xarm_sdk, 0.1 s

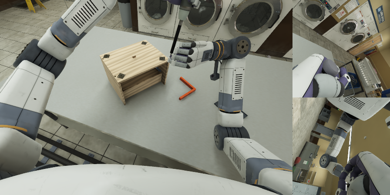R 486 -39 334, 34 92 -16, -89 38 24, 0, tips 17 42 105, 19 53 107, 7 44 64, -10 43 57, -22 41 51. L 491 -133 524, -46 -89 -2, -87 45 18, 0, tips 35 -65 102, 20 -39 67, 5 -38 67, -9 -33 63, -22 -31 60. Base. Camera 123 6 588, 58 5 -81, 9 -100 0
right.set_servo_cartesian([486.0, -39.0, 334.2, 123.7, 73.0, -167.9])
right.set_gripper_position(0)
right.move_thumb(17.2, 41.8, 105.1)
right.move_index(19.0, 53.1, 107.1)
right.move_middle(6.8, 44.3, 63.9)
right.move_ring(-10.1, 42.5, 56.5)
right.move_little(-21.6, 41.1, 51.3)
left.set_servo_cartesian([490.5, -132.8, 524.3, 97.1, -79.7, -34.7])
left.set_gripper_position(0)
left.move_thumb(34.8, -65.5, 101.8)
left.move_index(20.0, -39.0, 67.0)
left.move_middle(5.4, -37.6, 66.9)
left.move_ring(-9.4, -32.6, 62.9)
left.move_little(-21.9, -31.0, 60.4)
base.move(0.0, 0.0, 0.0)

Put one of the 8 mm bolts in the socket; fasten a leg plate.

right.set_servo_cartesian([485.1, -40.1, 334.2, 123.8, 73.0, -167.9])
right.set_gripper_position(4)
right.move_thumb(18.2, 43.8, 104.1)
right.move_index(20.0, 51.0, 105.6)
right.move_ring(-10.5, 42.0, 56.8)
right.move_little(-21.0, 40.8, 52.2)
left.set_servo_cartesian([490.5, -132.8, 526.2, 98.7, -79.6, -36.3])
left.move_thumb(32.9, -68.5, 99.7)
left.move_index(20.5, -46.0, 56.0)
left.move_middle(4.6, -45.7, 56.1)
left.move_ring(-10.4, -43.5, 53.4)
left.move_little(-21.8, -41.0, 47.4)
